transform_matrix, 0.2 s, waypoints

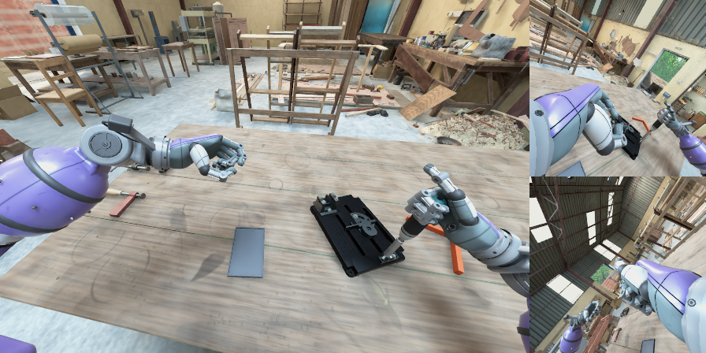R 425 -198 273, -18 97 15, 98 16 14, 0, tips 54 100 78, 22 37 60, 5 33 58, -11 30 53. L 442 111 287, -25 -87 -42, -96 29 -4, 5, tips 18 -33 106, 18 -62 108, 6 -43 74, -10 -40 66. Base. Head 10 42. Camera 181 15 518, 73 13 -67, 18 -98 0
right matrix: -0.113 0.977 -0.178 0.425 -0.168 0.158 0.973 -0.198 0.979 0.139 0.146 0.273; gripper: 0.000; thumb: 0.054 0.100 0.078; index: 0.022 0.037 0.060; middle: 0.005 0.033 0.058; ring: -0.011 0.030 0.053
left matrix: -0.159 -0.955 -0.249 0.442 -0.389 0.292 -0.874 0.111 0.907 -0.043 -0.418 0.287; gripper: 0.005; thumb: 0.018 -0.033 0.106; index: 0.018 -0.062 0.108; middle: 0.006 -0.043 0.074; ring: -0.010 -0.040 0.066
base: 0.000 0.000 0.000
head: 0.178 0.734

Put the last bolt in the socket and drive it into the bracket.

right matrix: -0.113 0.977 -0.180 0.423 -0.164 0.160 0.973 -0.198 0.980 0.140 0.142 0.271; index: 0.022 0.038 0.060; middle: 0.005 0.036 0.057; ring: -0.012 0.032 0.050
left matrix: -0.160 -0.955 -0.248 0.442 -0.389 0.292 -0.874 0.110 0.907 -0.043 -0.418 0.286; index: 0.018 -0.061 0.108; middle: 0.006 -0.044 0.073; ring: -0.010 -0.041 0.065
